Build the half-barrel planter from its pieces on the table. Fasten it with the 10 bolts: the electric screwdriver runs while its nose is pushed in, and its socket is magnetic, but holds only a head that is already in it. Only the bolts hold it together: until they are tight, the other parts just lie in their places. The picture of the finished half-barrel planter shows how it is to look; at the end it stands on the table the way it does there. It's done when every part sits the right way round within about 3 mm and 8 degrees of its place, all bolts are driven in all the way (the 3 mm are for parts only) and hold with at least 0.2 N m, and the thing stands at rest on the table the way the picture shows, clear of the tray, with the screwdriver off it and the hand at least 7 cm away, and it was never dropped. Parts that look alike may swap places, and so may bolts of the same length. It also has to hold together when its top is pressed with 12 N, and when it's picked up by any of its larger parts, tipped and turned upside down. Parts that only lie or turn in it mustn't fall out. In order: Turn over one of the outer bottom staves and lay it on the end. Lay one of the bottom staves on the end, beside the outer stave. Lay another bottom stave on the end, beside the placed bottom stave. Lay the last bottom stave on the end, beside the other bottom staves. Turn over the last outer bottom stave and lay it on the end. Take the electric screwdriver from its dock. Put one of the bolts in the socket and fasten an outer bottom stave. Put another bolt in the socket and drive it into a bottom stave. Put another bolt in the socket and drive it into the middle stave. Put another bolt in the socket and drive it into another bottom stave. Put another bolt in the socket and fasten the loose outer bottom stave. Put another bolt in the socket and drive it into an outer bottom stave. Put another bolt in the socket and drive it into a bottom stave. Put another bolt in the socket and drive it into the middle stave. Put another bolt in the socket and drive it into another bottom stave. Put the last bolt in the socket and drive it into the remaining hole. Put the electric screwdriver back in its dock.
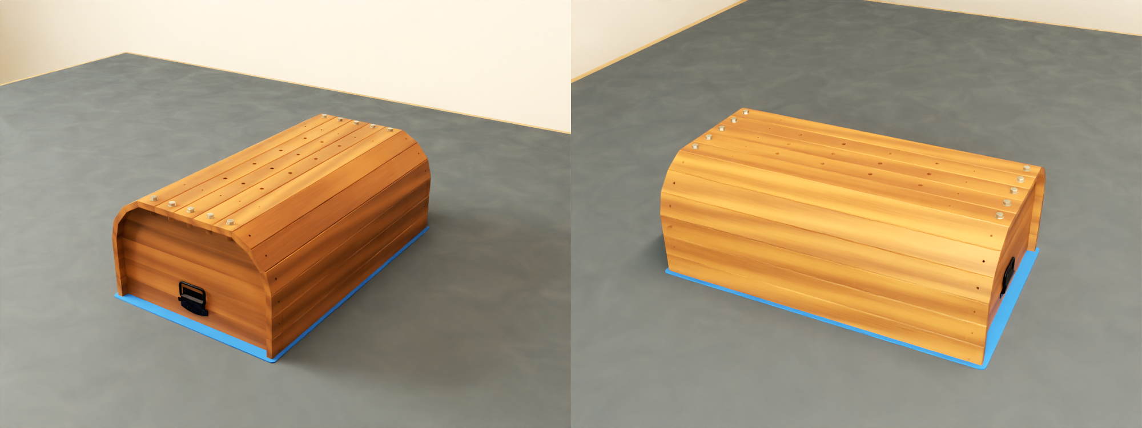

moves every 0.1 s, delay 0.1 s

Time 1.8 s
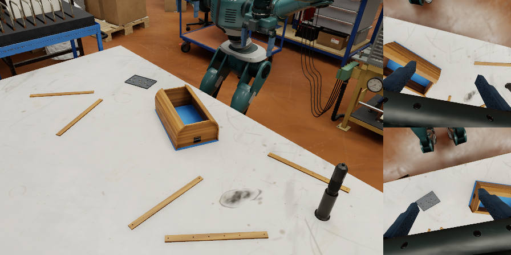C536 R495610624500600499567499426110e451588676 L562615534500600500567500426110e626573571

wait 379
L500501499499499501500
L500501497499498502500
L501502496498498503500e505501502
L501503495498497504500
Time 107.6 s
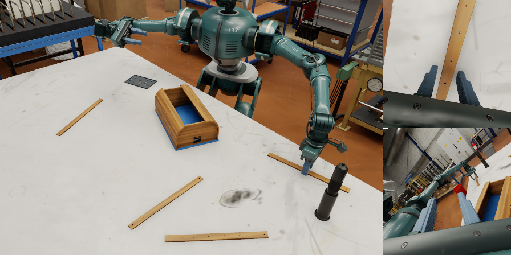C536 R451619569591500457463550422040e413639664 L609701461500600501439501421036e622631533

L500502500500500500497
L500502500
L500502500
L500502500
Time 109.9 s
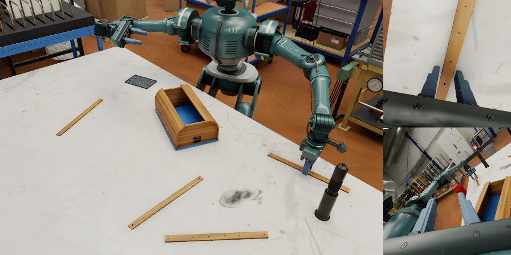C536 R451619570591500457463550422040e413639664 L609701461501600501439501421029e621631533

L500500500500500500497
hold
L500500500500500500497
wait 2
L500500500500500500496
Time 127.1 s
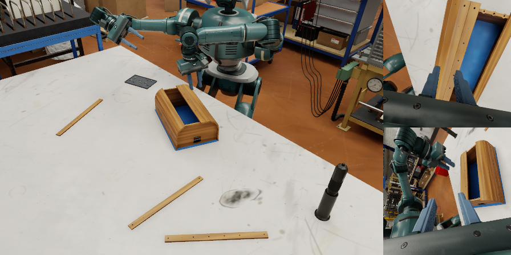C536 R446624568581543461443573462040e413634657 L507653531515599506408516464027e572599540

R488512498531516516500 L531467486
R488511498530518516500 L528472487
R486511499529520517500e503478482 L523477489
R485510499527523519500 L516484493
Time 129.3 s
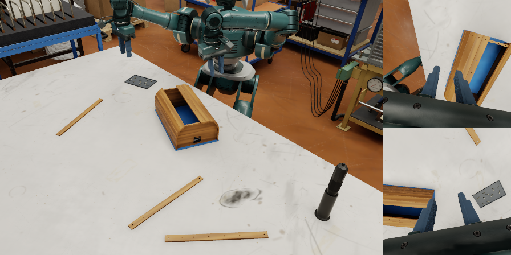C536 R432636565502600500434501576040e419607635 L527636525515599507410516460027e590592545

B474475567
B472473572
B471472575
B471472576
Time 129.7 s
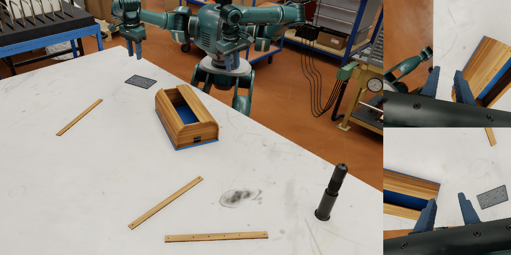C536 R444636558502600500422501562040e417607624 L544635537513599509419516444027e602592568

B472473572
B475476565
B479480555
B484485543
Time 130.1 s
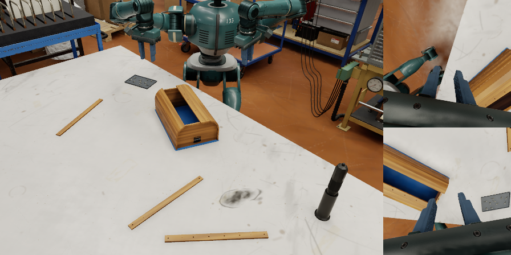C536 R457636554501600501410501544040e418607613 L560635554511599512432516429027e610592597

B489490529
B495495513
hold
hold
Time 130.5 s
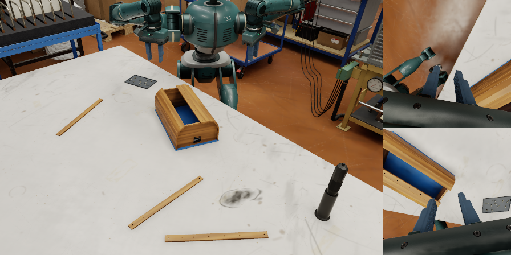C536 R464635552501600501407501536040e419607607 L566635562510599513439516423027e612592609

hold
hold
hold
hold
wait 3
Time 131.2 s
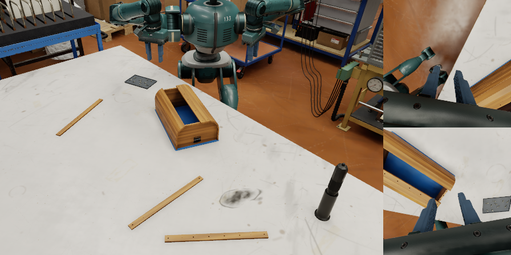C536 R464636552501600501407501536040e419607607 L565635562510599513439516423027e612592609

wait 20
R496502500
R491506500e495500505
R482511499e491500510
R473515498
R463519497
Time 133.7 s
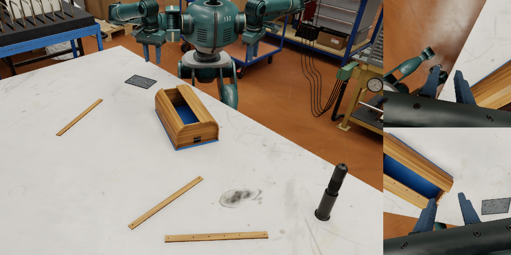C536 R460638552501600501407501536040e417607610 L566635562510599513439516423027e612592609

R455523496
R451525496
R450525495
R449525495
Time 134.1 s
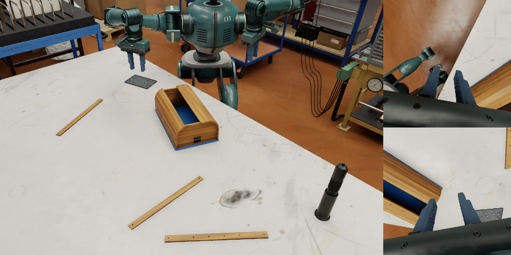C536 R442647550502600501407501536040e410613615 L565635562510599513439516423027e612592609

R449525495e490510512
R450524495
R451523495
R453524495
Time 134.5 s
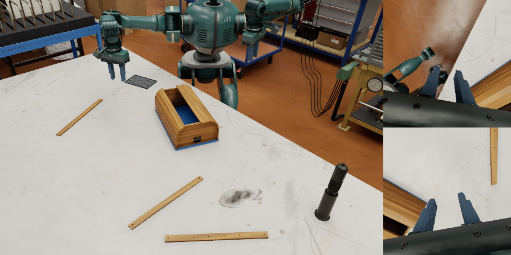C536 R421657548502600501407501536040e405618620 L565636562510599513439516423027e612592609

R454524495
R454526496
R454528498500501501500
R454532497
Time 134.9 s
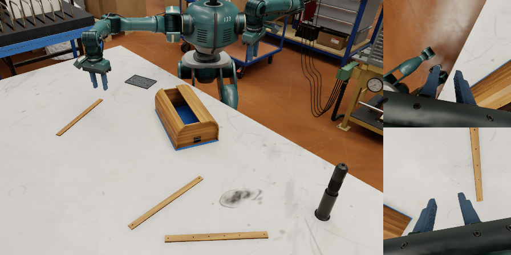C536 R401668546502600501407501536040e404623621 L565635562510599513439516423027e612592609

R457536496
R463539496
R469541496
R478539497
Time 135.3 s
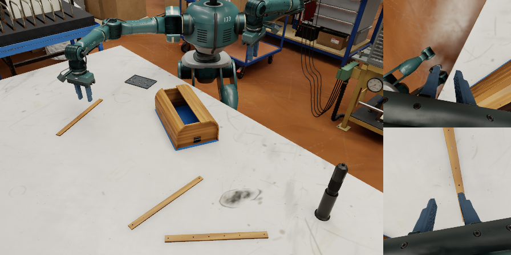C536 R383683545501600501407501537040e406627616 L565635562510599513439516423027e612592609

R487536498
R494529498
R498521498
R500513498
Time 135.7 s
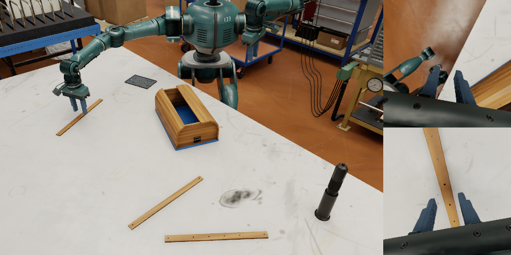C536 R376698545501600501407500537040e410634611 L565635562510599513439516423027e612592609

R501507499
hold
hold
hold
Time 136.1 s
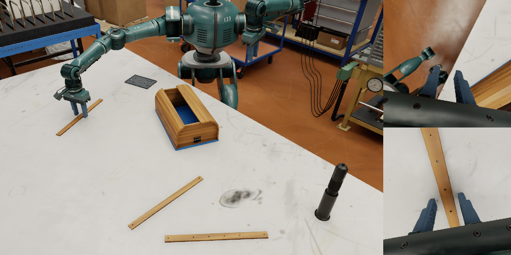C536 R377701544501600500407500537040e410636610 L565635562510599513439516423027e612592609

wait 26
R500501500500500500497
R500501500500500500509
R500501501500500500497
R500501501
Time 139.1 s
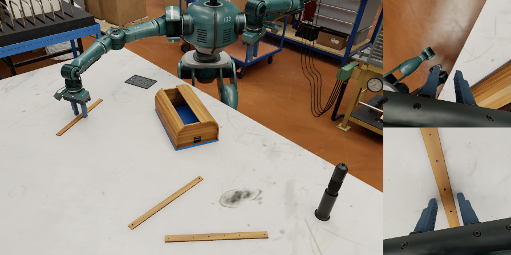C536 R377701544501600500407500537038e410636610 L565635562510599513439516423027e612592609

R499502501
R500502500500500500497
R501502499
R501502500500500500497
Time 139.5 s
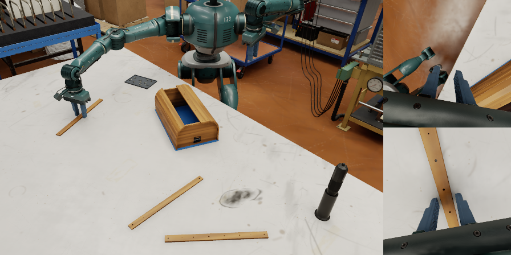C536 R376702545500600500407500537031e410636611 L565635562510599513439516423027e612592609

R500502500
R500500500
hold
hold
